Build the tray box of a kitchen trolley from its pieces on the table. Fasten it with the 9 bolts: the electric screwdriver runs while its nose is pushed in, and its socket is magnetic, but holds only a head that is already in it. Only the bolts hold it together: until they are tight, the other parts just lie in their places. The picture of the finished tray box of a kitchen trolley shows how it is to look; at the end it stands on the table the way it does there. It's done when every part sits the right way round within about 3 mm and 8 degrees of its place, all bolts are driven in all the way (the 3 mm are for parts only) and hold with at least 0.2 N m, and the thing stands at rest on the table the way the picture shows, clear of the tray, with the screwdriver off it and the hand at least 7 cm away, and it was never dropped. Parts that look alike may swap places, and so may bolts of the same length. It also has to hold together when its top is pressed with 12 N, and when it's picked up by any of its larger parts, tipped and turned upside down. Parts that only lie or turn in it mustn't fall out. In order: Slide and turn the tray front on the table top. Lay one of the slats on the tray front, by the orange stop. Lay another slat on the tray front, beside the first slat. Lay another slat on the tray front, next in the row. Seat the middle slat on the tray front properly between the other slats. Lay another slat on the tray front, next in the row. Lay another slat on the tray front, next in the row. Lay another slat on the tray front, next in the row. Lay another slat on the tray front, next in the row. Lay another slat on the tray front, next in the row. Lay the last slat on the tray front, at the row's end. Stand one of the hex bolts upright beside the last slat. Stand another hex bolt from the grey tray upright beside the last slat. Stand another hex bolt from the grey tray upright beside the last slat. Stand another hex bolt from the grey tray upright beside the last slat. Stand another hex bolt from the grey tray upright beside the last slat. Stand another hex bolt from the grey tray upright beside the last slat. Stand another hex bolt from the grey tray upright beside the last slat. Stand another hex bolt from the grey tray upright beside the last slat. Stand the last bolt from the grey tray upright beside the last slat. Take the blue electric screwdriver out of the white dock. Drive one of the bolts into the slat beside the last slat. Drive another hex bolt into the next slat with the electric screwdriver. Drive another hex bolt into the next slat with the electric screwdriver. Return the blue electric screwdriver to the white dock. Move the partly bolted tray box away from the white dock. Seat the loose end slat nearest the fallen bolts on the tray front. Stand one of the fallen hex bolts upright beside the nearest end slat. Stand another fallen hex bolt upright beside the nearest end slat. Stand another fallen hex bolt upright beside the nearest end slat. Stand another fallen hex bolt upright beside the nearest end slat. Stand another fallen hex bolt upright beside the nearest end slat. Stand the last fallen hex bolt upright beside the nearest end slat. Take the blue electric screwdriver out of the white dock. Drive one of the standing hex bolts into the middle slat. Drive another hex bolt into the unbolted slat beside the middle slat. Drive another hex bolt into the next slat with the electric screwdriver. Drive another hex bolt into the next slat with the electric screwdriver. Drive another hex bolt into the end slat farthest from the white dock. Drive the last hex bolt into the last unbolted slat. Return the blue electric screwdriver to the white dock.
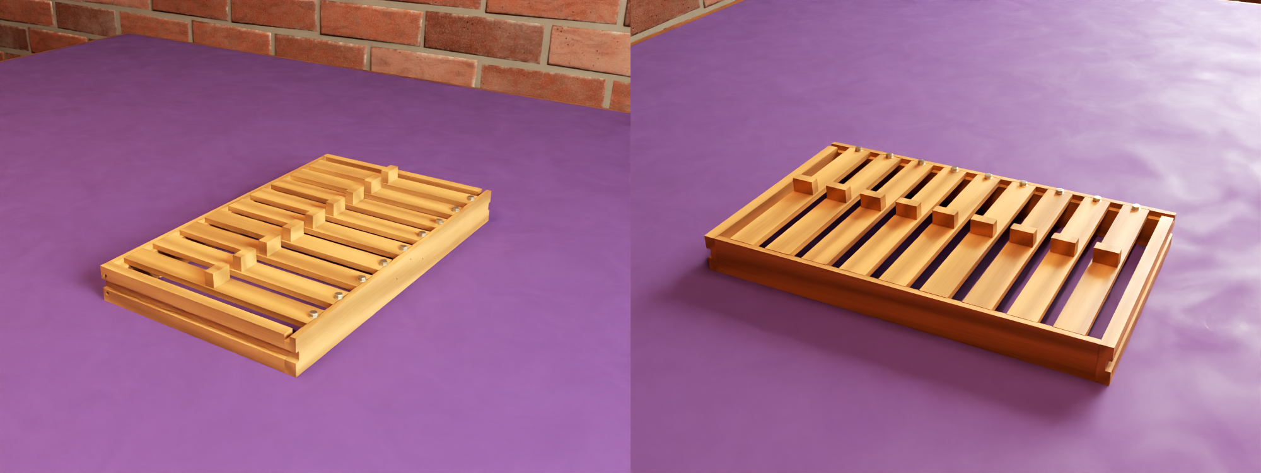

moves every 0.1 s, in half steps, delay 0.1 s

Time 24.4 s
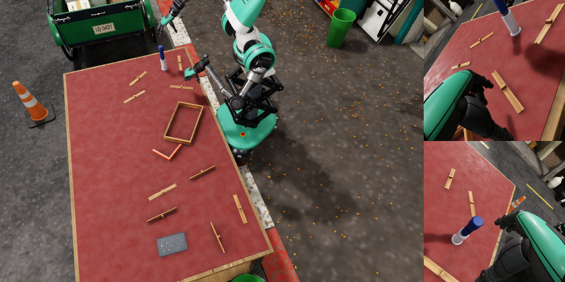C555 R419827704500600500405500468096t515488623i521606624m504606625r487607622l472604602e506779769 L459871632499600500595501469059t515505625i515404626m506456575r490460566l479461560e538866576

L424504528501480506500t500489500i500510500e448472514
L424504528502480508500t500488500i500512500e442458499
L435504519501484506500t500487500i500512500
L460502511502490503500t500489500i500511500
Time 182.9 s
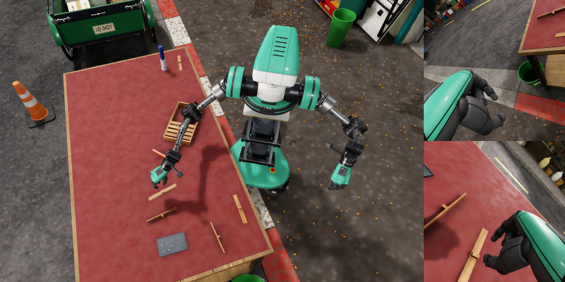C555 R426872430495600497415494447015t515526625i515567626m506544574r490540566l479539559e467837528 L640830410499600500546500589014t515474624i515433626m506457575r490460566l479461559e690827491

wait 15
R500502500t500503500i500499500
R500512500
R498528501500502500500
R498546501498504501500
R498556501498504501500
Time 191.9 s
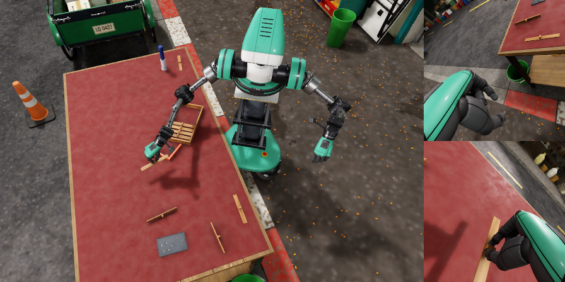C555 R412869471495600497414494450000t515535624i516553626m506545564r490542558l479541552e454836568 L627830450499600500546500589014t515474624i515433626m506457575r490460566l479461559e676827532

B448469501
B450470501
B453472500
B458475500
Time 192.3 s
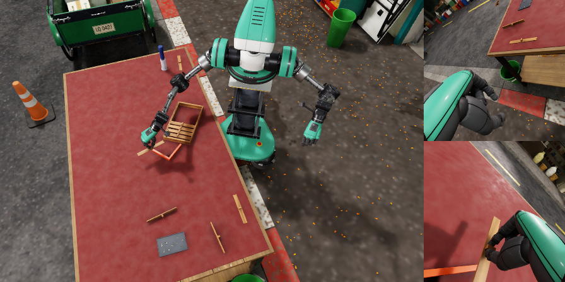C555 R404869496495600497414494449000t515535624i516553626m506545564r490542558l479541552e445836593 L619830475499600500546500589014t515474624i515433626m506457575r490460566l479461559e668827557

B463478500
B470482500
B477486501
B484491501
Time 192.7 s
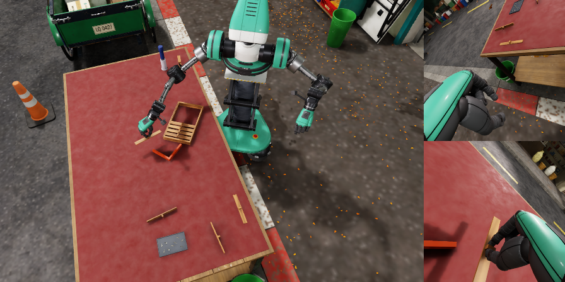C555 R397869514495600497414494449000t515535624i516553626m506545564r490542558l479541552e439836611 L613830494499600500546500589014t515474624i515433626m506457575r490460566l479461559e662827575

B491495500
hold
hold
hold
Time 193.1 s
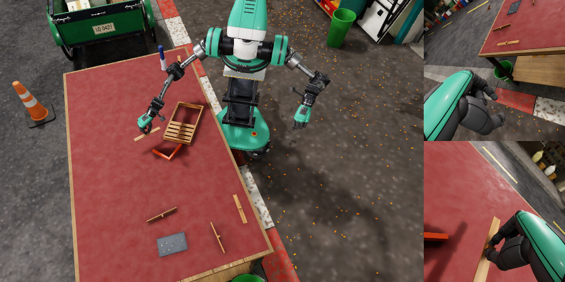C555 R396869518495600497414494449000t515535624i516553626m506545564r490542558l479541552e437836615 L611830499499600500546500589014t515474624i515433626m506457575r490460566l479461559e660827580

hold
hold
hold
hold
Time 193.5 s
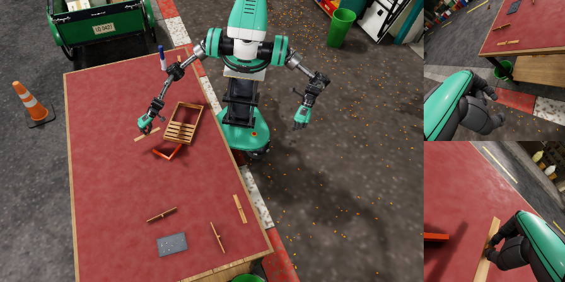C555 R396869518495600497414494449000t515535624i516553626m506545564r490542558l479541552e437836615 L611830498499600500546500589014t515474624i515433626m506457575r490460566l479461559e660827580

hold
hold
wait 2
R503500501500498500500t502509498
R505500504500494500500
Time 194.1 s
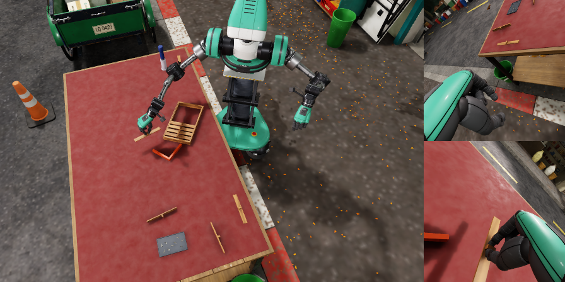C555 R396869518495600497414494449000t515535624i516553626m506545564r490542558l479541552e437836615 L611830498499600500546500589014t515474624i515433626m506457575r490460566l479461559e660827580

R509498508500486500500
R517498513500478500500
R522498515500472500500
R524500518500468500500i501492497
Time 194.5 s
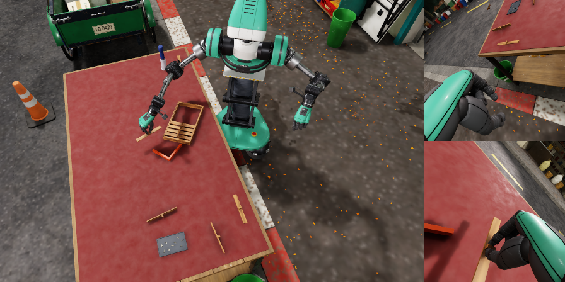C555 R399869520495600496421494439000t515536624i516554626m506545564r490542558l479541552e436836619 L611830498499600500546500589014t515474624i515433626m506457575r490460566l479461559e660827580

R525500520499466498500
R528500521499466498500
R530498520500464500500
R527498519500464500500t501508497
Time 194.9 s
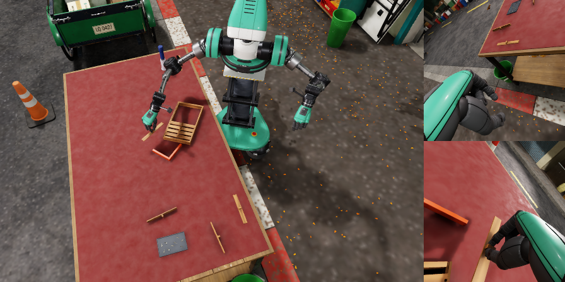C555 R405870524496600495439493421000t516536624i516554626m506545564r490542558l479541552e432836629 L611830498499600500546500589014t515474624i515433626m506457575r490460566l479461559e660827580

R525500520501466497500
R525500520501466497500
R525500520499464498500
R525500520500464500500
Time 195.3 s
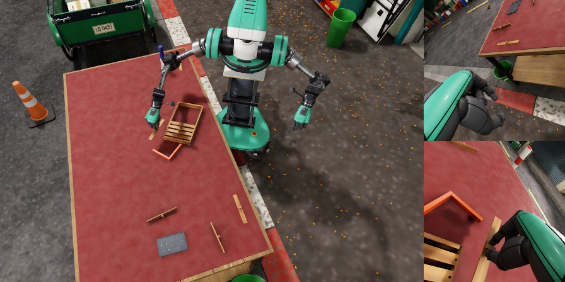C555 R411870528497600494462494408000t515536624i516554626m506545564r490542558l479541552e429833637 L611830498499600500546500589014t515474624i515433626m506457575r490460566l479461559e660827580

R526500522500466500500
R527498519499466498500
R527500519501464497500
R527500519502464499500
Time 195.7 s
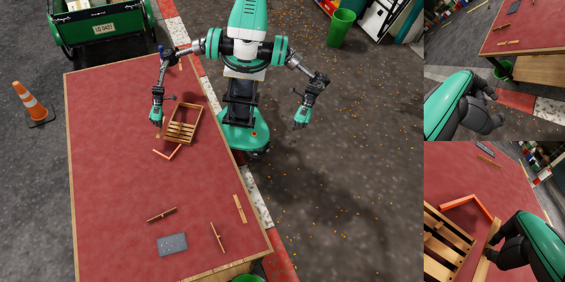C555 R417870532499600493487493401000t515536624i516554626m506545564r490542558l479541552e427829643 L611830498499600500546500589014t515474624i515433626m506457575r490460566l479461559e660827580

R527500519500466500500
R527500519499466498500
R525500520499464498500e496486509
R528500521502464499500
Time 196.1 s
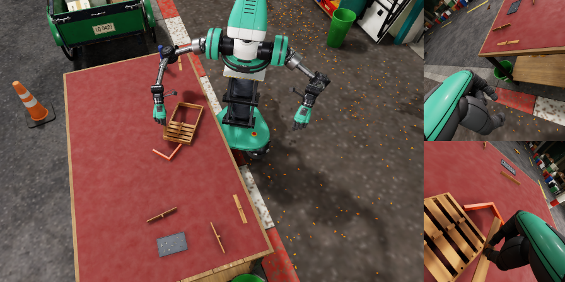C555 R423870537501600493514493401000t515536624i516554626m506545564r490542558l479541552e426827646 L611830498499600500546500589014t515474624i515433626m506457575r490460566l479461559e660827580

R527500519502466499500
R527500519500466500500
R525500520500464500500t500508498
R527500519502464499500
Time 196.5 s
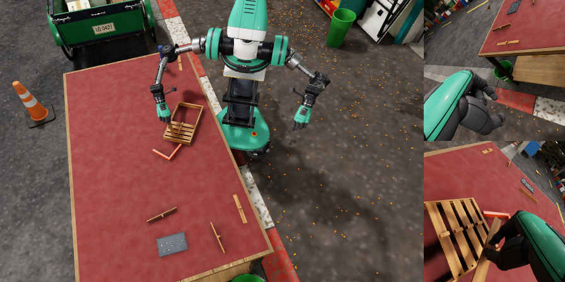C555 R429870541502600494539494408000t515536624i516554626m506545564r490542558l479541552e426825648 L611830498499600500546500589014t515474624i515433626m506457575r490460566l479461559e660827580

R527502519502466499500
R527500519500466500500
R528500521499464498500
R527500519501464497500
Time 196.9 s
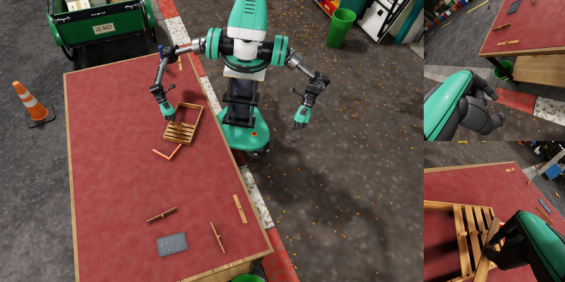C555 R435870545503600495562494422000t515536624i516554626m506545564r490542558l479541552e427827647 L611830498499600500546500589014t515474624i515433626m506457575r490460566l479461559e660827580

R526500517502466499500
R527500519500466500500
R528500521500464500500
R527500519502464499500
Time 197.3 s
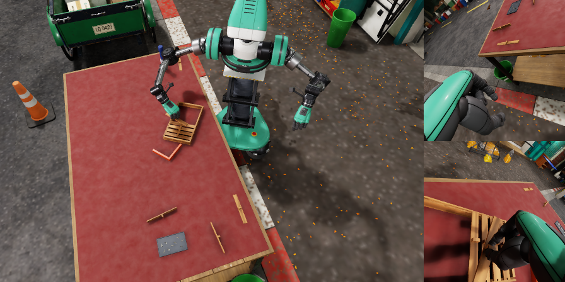C555 R441870549505600496580493441000t515536624i516554626m506545564r490542558l479541552e427829645 L611830498499600500546500589014t515474624i515433626m506457575r490460566l479461559e660827580

R527500519502466499500
R527500519500466500500
R524504518500466500500
R521510516502468499500
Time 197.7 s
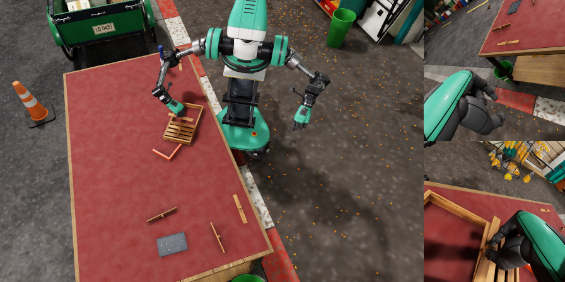C555 R447871553506600497593494464000t515536624i516554626m506545564r490542558l479541552e428831643 L611830498499600500546500589014t515474624i515433626m506457575r490460566l479461559e660827580

R515518510502478499500t501509498
R508526507
R505530504
R501528502
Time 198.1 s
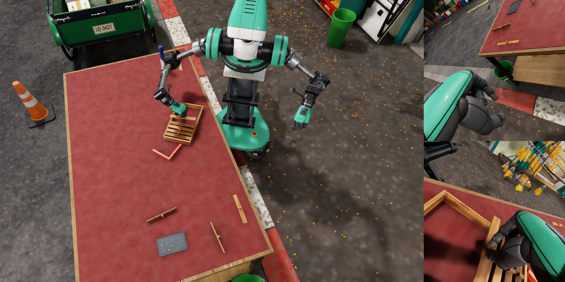C555 R449875555506600499597493476000t515536625i516554626m506545564r490542558l479541552e429834640 L611830498499600500546500589014t515474624i515433626m506457575r490460566l479461559e660827580

R500522500
R500516500
R500508500
hold
